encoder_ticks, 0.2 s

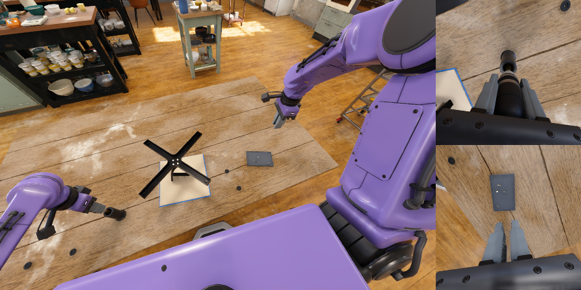R joints 154 6 -19 109 19 -52 91, 461 -380 282, 1 0 -100, 98 -17 1, 13. L joints 149 116 25 130 -71 -121 43, 345 390 173, 0 1 -100, 43 90 0, 34. Torso joints 806. Base. Camera 119 -19 750, 54 -15 -83, -27 -96 0
3798,2113,1836,3286,2261,1458,3080,13,3745,3369,2328,3530,1235,671,2532,34,806,0,0,2048

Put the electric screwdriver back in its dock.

3797,2113,1835,3286,2260,1459,3080,13,3754,3398,2278,3513,1162,709,2494,25,807,0,0,2048
